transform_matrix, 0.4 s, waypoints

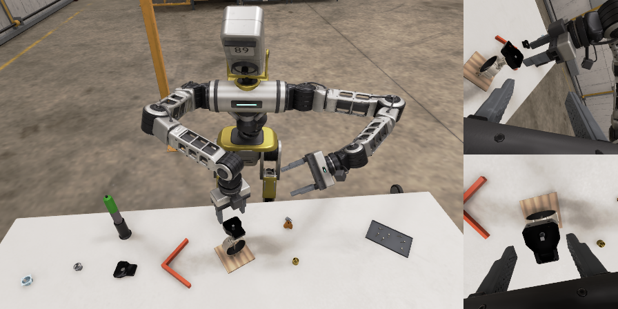R 493 -35 230, 0 0 -100, -55 83 0, 68. L 425 144 319, 21 -91 -35, -54 -41 74, 70. Base. Camera 1024 25 944, -75 -7 -65, -7 100 -3
right matrix: -0.832 -0.555 0.001 0.493 -0.555 0.832 -0.005 -0.035 0.002 -0.005 -1.000 0.230; gripper: 0.068
left matrix: 0.819 -0.535 0.206 0.425 -0.035 -0.405 -0.914 0.144 0.573 0.741 -0.351 0.319; gripper: 0.070
base: 0.000 0.000 0.000

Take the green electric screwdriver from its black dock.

right matrix: -0.993 -0.120 0.001 0.476 -0.120 0.993 -0.010 -0.174 0.000 -0.010 -1.000 0.245
left gripper: 0.071
